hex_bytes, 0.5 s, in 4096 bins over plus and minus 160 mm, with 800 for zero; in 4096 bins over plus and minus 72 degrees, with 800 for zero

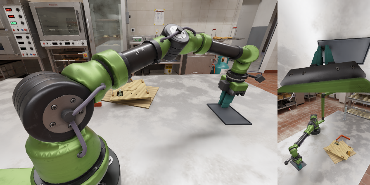R 381 297 504, -1 99 14, 6 14 -99, 13. Camera 314, -1 43 90, 100 1 0

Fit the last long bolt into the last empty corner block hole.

8008058017FD804800F64
